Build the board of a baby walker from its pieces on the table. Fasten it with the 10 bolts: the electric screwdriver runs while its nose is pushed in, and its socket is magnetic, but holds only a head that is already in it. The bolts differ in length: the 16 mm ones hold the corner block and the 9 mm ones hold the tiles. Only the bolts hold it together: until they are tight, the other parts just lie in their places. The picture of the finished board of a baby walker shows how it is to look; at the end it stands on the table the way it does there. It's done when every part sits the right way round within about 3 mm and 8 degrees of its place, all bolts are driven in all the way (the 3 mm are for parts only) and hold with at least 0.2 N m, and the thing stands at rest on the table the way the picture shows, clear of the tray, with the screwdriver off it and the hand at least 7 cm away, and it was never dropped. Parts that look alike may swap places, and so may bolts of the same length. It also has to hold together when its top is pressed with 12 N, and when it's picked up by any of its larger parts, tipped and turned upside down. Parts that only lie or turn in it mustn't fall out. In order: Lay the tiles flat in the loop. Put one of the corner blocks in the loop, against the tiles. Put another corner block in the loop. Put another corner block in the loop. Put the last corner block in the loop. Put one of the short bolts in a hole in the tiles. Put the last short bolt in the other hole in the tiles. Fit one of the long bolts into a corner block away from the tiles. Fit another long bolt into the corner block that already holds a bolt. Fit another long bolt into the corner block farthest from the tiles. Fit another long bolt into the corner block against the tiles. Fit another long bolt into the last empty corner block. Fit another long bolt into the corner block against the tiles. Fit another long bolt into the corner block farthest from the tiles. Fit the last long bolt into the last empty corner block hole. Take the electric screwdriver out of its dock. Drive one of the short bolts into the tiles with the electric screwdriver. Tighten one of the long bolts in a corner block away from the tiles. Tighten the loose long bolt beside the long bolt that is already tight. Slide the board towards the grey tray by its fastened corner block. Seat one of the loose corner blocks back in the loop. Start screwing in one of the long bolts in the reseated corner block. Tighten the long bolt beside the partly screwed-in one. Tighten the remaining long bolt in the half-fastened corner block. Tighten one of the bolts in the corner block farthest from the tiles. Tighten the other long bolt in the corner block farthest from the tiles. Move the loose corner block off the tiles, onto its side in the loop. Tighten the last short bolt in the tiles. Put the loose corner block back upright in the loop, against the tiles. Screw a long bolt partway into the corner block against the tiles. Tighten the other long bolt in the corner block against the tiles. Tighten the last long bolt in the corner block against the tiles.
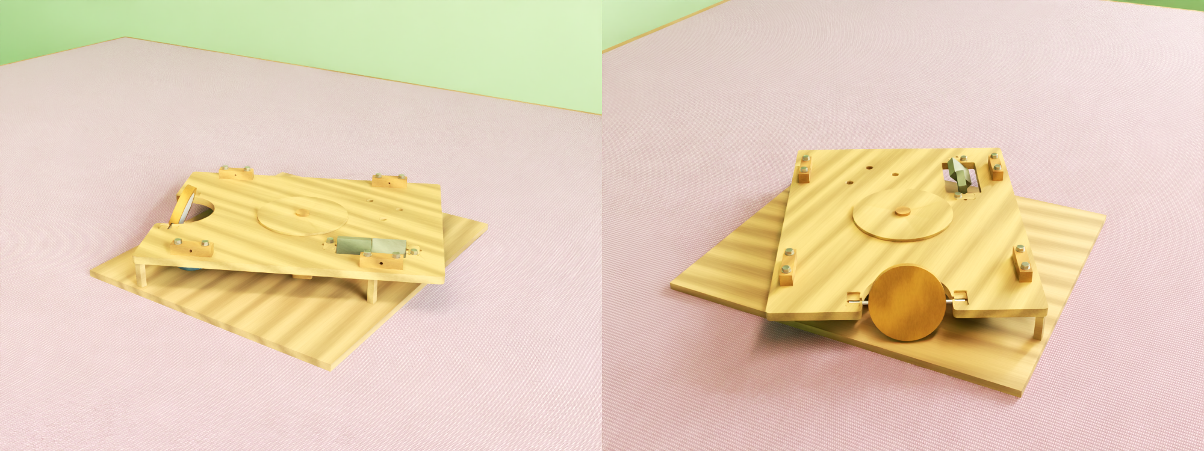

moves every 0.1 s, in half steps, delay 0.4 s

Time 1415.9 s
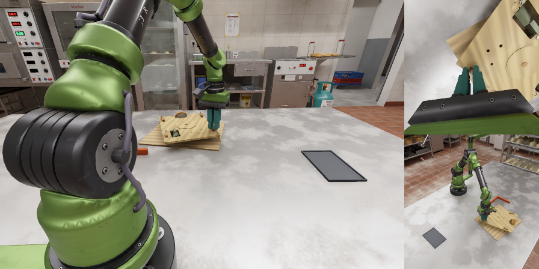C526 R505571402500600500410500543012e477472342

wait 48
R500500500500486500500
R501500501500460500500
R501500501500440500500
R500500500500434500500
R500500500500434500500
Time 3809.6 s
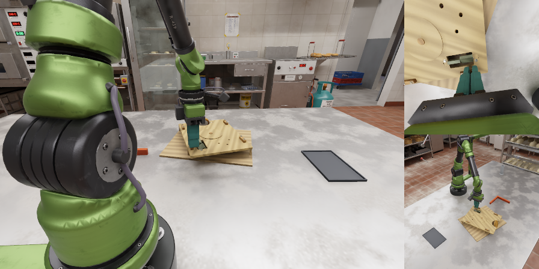C526 R488570370500600500519500402006e471457319

R500500497500578500500
R498500496500578500500
R497500497500578497500
R497500497499578499500
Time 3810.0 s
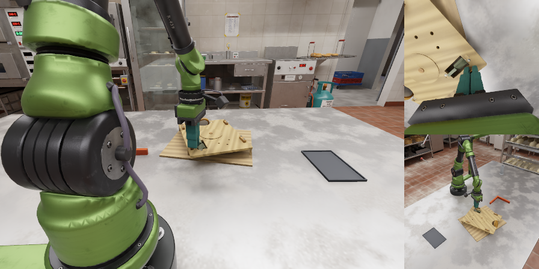C526 R488570369500600500463500407006e468456319

R497500497500578500500
R496500499500578500500
R496500499500576500500
R494500500500576500500
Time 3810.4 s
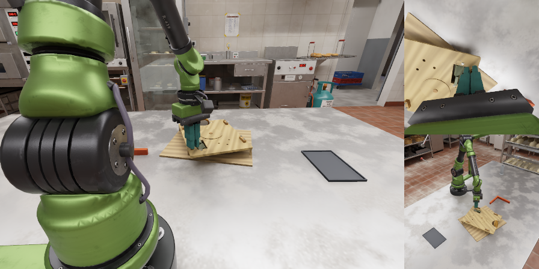C526 R487570368501600500418501443006e465456320

R494500500500578500500
R494500500500578500500
R496500502500578500500
R497500500500578500500
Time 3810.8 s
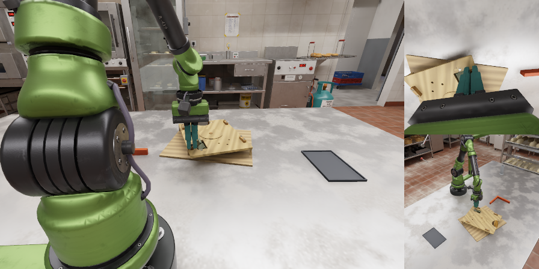C526 R487570368500600500400500496006e462457320

R496500502501578501500e479504508
R496500502500578500500
R497500503500576500500
R497500503500576500500
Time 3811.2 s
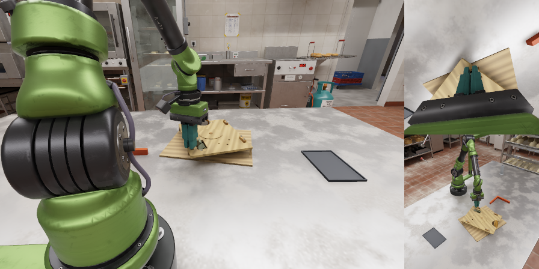C526 R486570368501600499414501551006e459457321

R496500504500578500500
R497500506500578500500
R499500504500570500500
R500500503501554501500
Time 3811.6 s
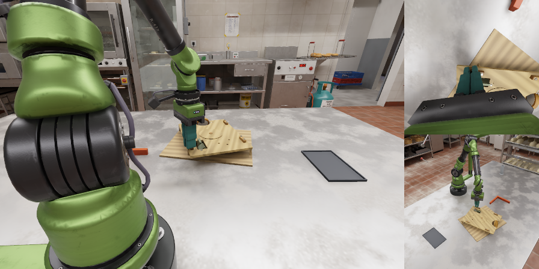C526 R485570369500600500455501589006e455458323

R499500501501536501505
R499500501500518500500
hold
hold
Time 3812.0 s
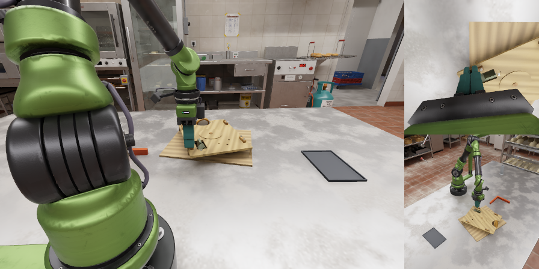C526 R485570369501600499502501600006e450460325

R501500499500492500500
R500500497500476500500
R500500497500458500500
R501500496500440500500
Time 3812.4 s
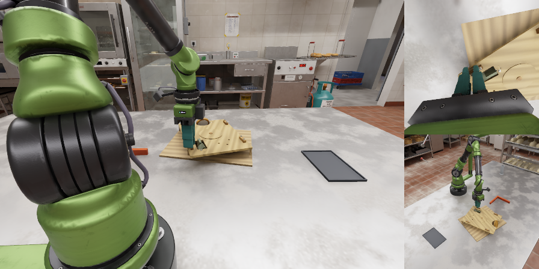C526 R485570370500600500519500598011e449460325

R501500496500426500500
R501500496500422500500
R503500497500422500500
R503500497500422500500
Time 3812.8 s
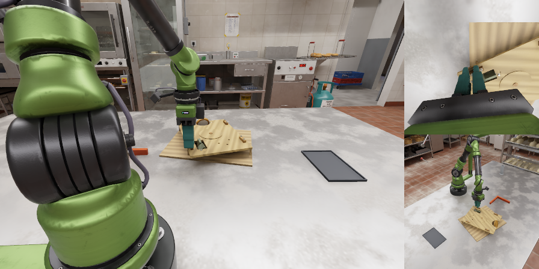C526 R485570369500600500497500600011e451460324

R501500499500424500500
R501500499500424500500
R504500498500422500500
R504500498500422500500
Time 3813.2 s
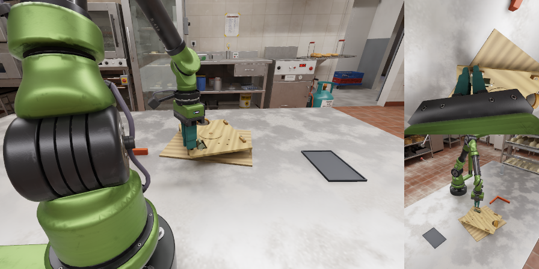C526 R485571368500600500443501583011e456458322

R504500498500422500500
R504500501497422500500
R507500501499424499500
R506500500500424500500
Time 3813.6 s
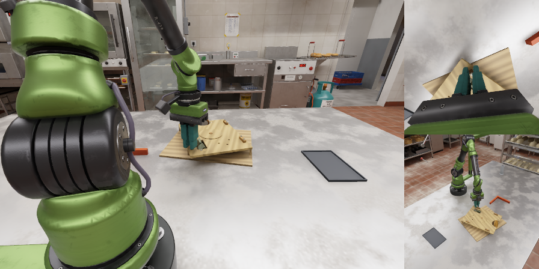C526 R486571368500600500408500539011e460457321

R503500500500422500500
R503500503500422500500
R503500503500422500500
R503500503500422500500e506500500
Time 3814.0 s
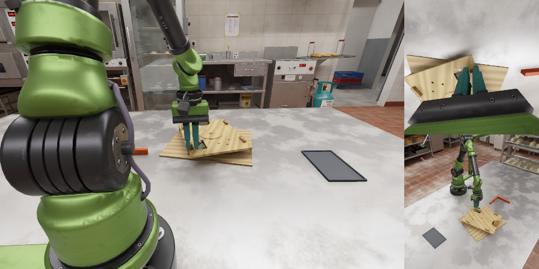C526 R487571368501600500401501483011e463457320

R503500503500422500500
R503500503500424500500
R503500503500424500500
R502498504500422500500
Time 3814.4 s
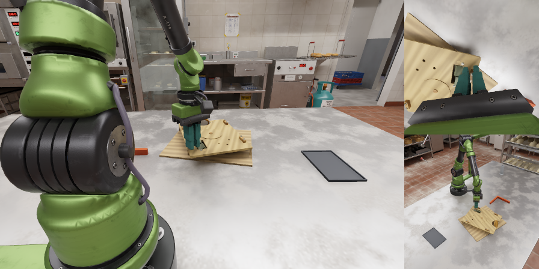C526 R487571368501600500427500432011e466456320

R499498504500422500500
R499500504500422500500
R500500503500422500500
R500500503500422500500
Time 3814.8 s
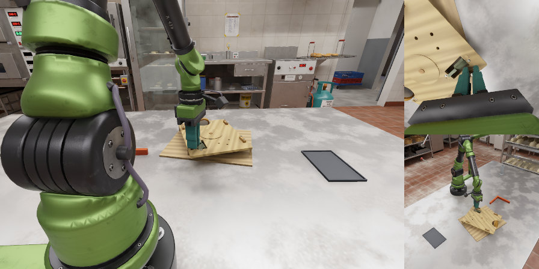C526 R488571369501600500475500403011e468456319

R499500504500430500500
R499500501500446500500
R499498501500464500500
hold
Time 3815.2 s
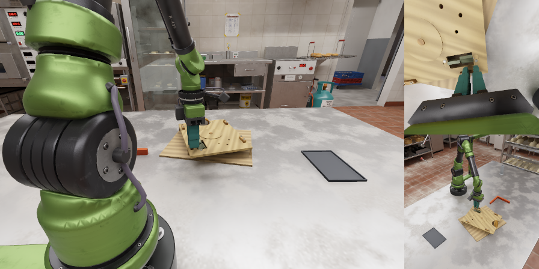C526 R488570370500600500532500405011e470457319

R500500500500496500500
hold
hold
hold
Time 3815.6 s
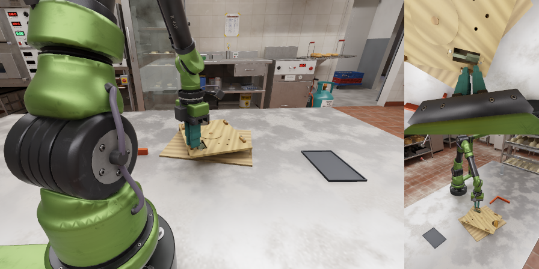C526 R487570370500600500563500422011e472457319

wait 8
R500500500500500500497
hold
hold
hold
hold
R500500500500500500497
hold
hold
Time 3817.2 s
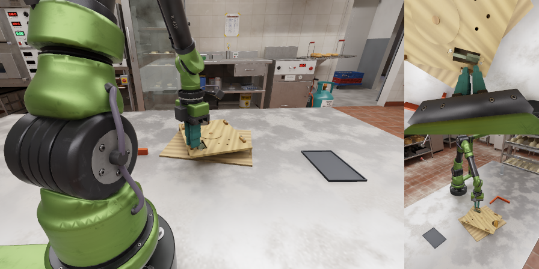C526 R487570370500600500563500422010e472457319

R500500500500504500508
R500500500500518500500
R501500499500534500500
R501500499500554500500
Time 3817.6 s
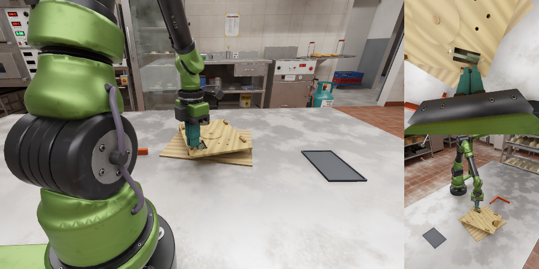C526 R487570370500600500563500422006e472457319

R501500499500570500500
R500500497500576500500
R500500497500578500500
R500500497500578500500
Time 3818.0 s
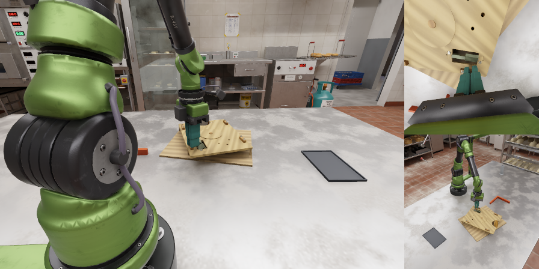C526 R488570370500600500553500415006e472457319

R500502497500578500500
R498502496500578500500
R498502496500578500500
R498500496500578500500e482500505
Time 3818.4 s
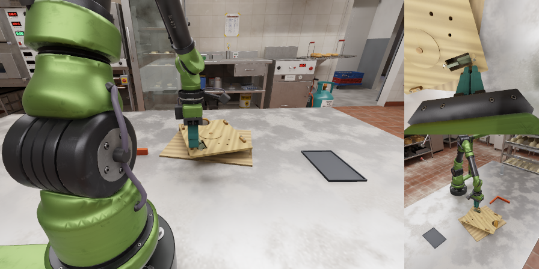C526 R488570369500600500502500400006e470456319

R498500496500578500500
R497500497500576500500
R499500499500576500500
R497500500500578500500
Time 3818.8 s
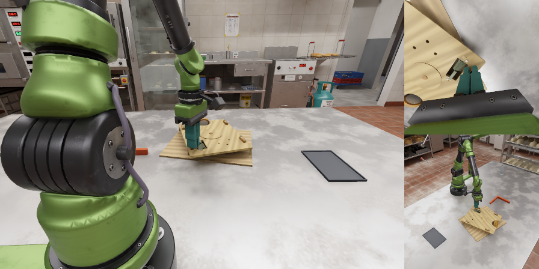C526 R488570369501600500447500415006e467456319

R497500500500578500500
R496500499500578500500
R496500499500578500500
R494500500500578500500
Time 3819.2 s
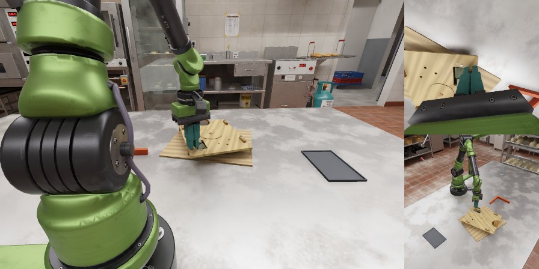C526 R487570368500600500410500457006e464456320

R496500502500578500500
R496500502500576500500
R497500503500576500500
R497500503500578500500
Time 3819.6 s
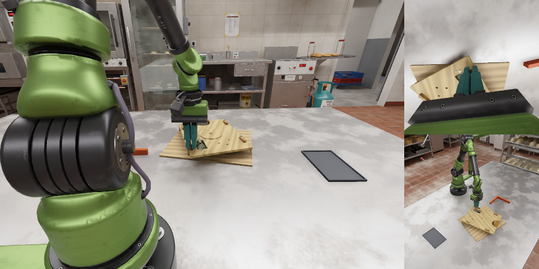C526 R486570368500600499401500514006e461457320

R497500503500578500500e475506510
R499500504501578499500
R499502504501578499500
R499502504500576500500
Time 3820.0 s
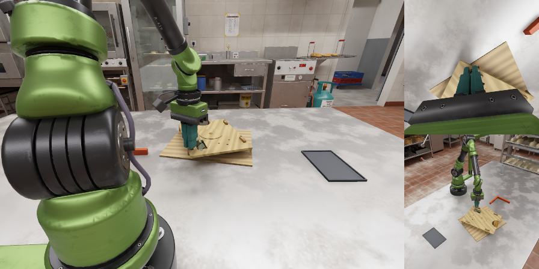C526 R485570368500600499424501565006e458457321

R499500504500572500500
R499500504501560499500
R500500503501544499514
R500500503500522500505
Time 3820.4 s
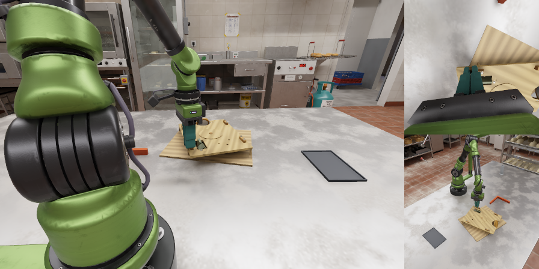C526 R485570369500600499472501596006e453459323

hold
hold
R500500503503500500497
hold
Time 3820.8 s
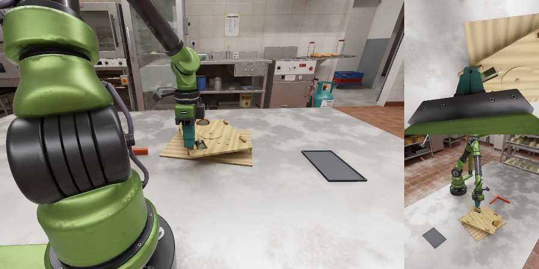C526 R485570369501600500516500599006e449460325

R500500500500496500500
R501500499500482500500
R501500499500464500500
R500500497500444500497
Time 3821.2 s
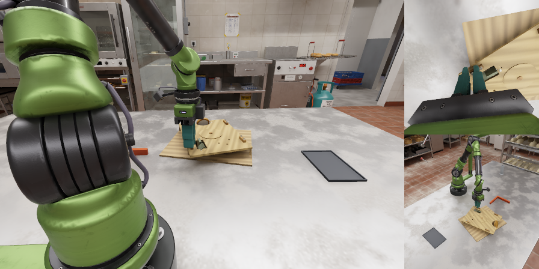C526 R485570370500600500519500598011e449460325

R501500496500430500500
R501500496500424500500
R503498497500422500500
R503498497500422500500
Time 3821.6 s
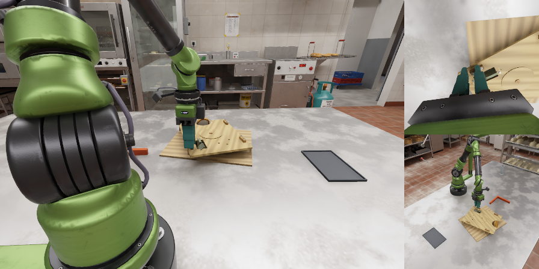C526 R485571370500600500506500600017e451460325

R503500497499422501500
R503500497499422499500
R503500497500424500500
R504500498500424500500
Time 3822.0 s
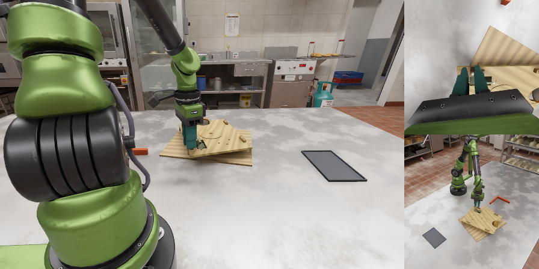C526 R485570369500600500454500589017e455458322

R506500500500422500500
R506500500500422500500
R504500498500422500503
R503500500500422500500
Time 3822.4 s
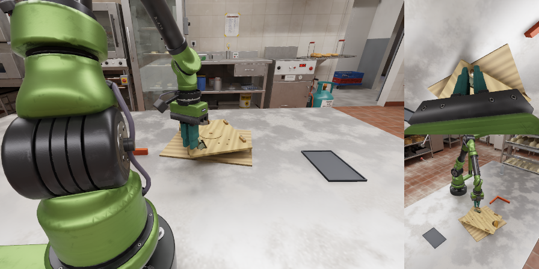C526 R486570368500600500413501549014e459457321

R503500500500424500500
R504500501500424500500
R504502501500422500497
R503500503500422500500
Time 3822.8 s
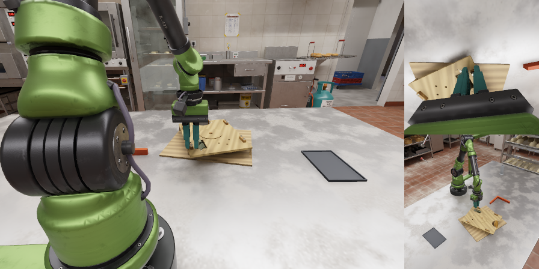C526 R487570368500600500400500494014e463457320

R503500503500422500500
R503500503500422500500
R500500503499422499500
R500500503500424500500e503500500
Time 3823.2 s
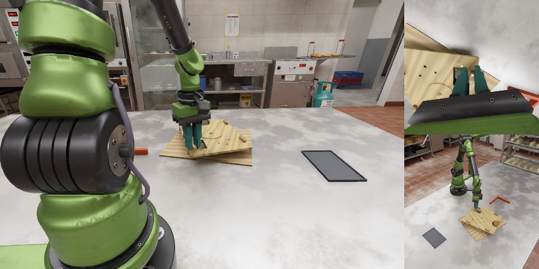C526 R488571368500600500419500441017e466456319

R500500503500424500500
R500500503500422500503
R502500504500422500500
R499500504500422500500
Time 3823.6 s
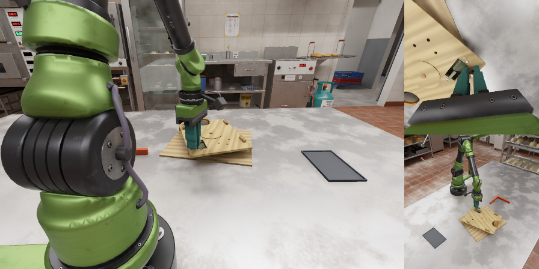C526 R488571369501600500465500406014e469456319

R497500503500426500500
R497500503500440500497
R499500501500458500500
R497500500500478500500
